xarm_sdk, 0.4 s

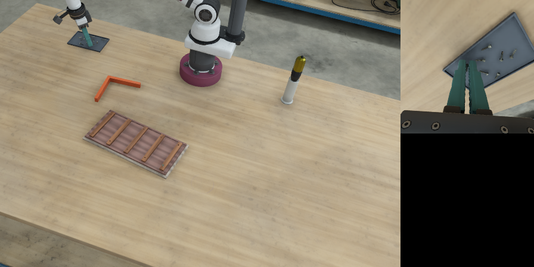R 33 -476 787, -13 13 -98, -71 -71 1, 5. Camera 1196 291 1781, -65 -14 -75, -31 95 9
arm.set_servo_cartesian([33.2, -476.4, 786.9, 179.7, 10.7, -45.1])
arm.set_gripper_position(50)

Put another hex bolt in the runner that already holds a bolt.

arm.set_servo_cartesian([70.3, -438.7, 807.9, 179.5, 4.0, -34.1])
arm.set_gripper_position(3)
